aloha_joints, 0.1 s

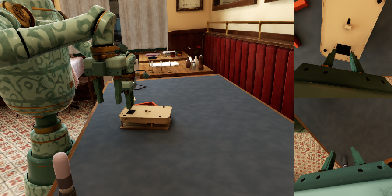R joints 34 74 -25 117 124 -125 7, 378 -409 260, 0 -1 -100, 94 -34 0, 49. L joints 46 3 -61 86 85 -130 -83, 413 -13 99, 0 0 -100, -23 -97 0, 44. Torso joints 372. Base. Camera 475 -1046 465, 2 95 -31, 100 -4 -6
[0.805, 0.059, -1.068, 1.509, 1.478, -2.265, -1.455, 0.40, 0.601, 1.300, -0.436, 2.041, 2.157, -2.185, 0.120, 0.44, 0.372, 0.000, 0.000, 0.000]

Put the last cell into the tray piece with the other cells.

[0.801, 0.058, -1.069, 1.500, 1.463, -2.251, -1.470, 0.31, 0.601, 1.300, -0.437, 2.041, 2.157, -2.186, 0.120, 0.44, 0.372, 0.000, 0.000, 0.000]
